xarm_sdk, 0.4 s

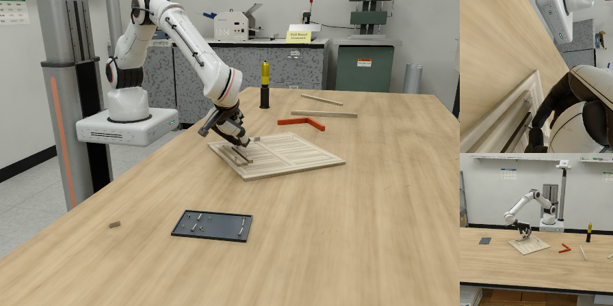R 562 -211 793, 41 49 -77, -79 61 -3, 0, tips 24 55 154, 26 76 157, 9 62 97, -14 58 86, -30 57 78. Base. Camera 857 -1277 1167, -28 90 -34, 96 29 -1
arm.set_servo_cartesian([561.9, -211.4, 793.3, -178.1, 39.5, -126.5])
arm.set_gripper_position(0)
arm.move_thumb(24.3, 55.0, 154.4)
arm.move_index(26.3, 76.0, 156.8)
arm.move_middle(9.3, 62.5, 97.1)
arm.move_ring(-14.3, 58.3, 85.9)
arm.move_little(-30.3, 56.6, 78.2)
base.move(0.0, 0.0, 0.0)

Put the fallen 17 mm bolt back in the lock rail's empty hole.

arm.set_servo_cartesian([561.6, -209.9, 791.8, -178.1, 39.5, -126.5])
arm.set_gripper_position(2)
arm.move_thumb(24.6, 56.8, 153.5)
arm.move_index(26.4, 74.8, 155.4)
arm.move_middle(9.3, 62.0, 97.2)
arm.move_ring(-14.3, 58.4, 86.0)
arm.move_little(-30.1, 56.6, 79.0)
base.move(0.1, 0.0, 0.0)
